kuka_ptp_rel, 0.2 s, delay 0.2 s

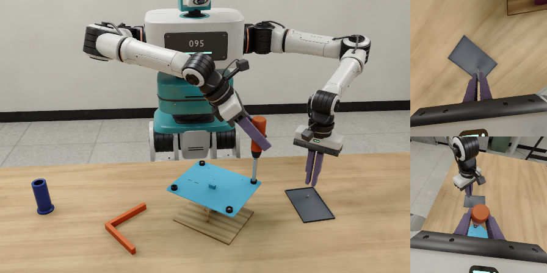R joints 106 8 -105 68 -45 53 138, 523 144 1006, 0 64 -77, 100 0 0, 37. L joints 92 59 -104 100 -91 77 4, 459 323 819, 0 0 -100, -60 -80 0, 7. Torso joints 318. Base. Camera 1355 -82 1503, -86 8 -50, 9 100 0

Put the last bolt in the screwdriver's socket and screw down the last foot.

R: PTP_REL {A1 1.70, A2 0.47, A3 0.80, A4 -0.19, A5 0.77, A6 1.83, A7 0.47}
R: GRIP(27.8)
L: PTP_REL {A1 -1.80, A2 -0.73, A3 -0.45, A4 -1.00, A5 -0.92, A6 -1.79, A7 -0.46}
L: GRIP(8.7)
